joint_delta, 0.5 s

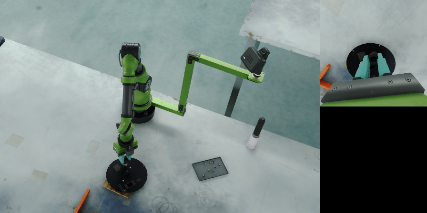R joints 5 19 22 120 -24 51 -46, 339 82 834, -1 0 -100, -82 57 0, 25. Camera 1297 494 2383, -64 -19 -75, -37 92 9

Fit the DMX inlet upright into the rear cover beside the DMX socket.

R497517498506501470510495
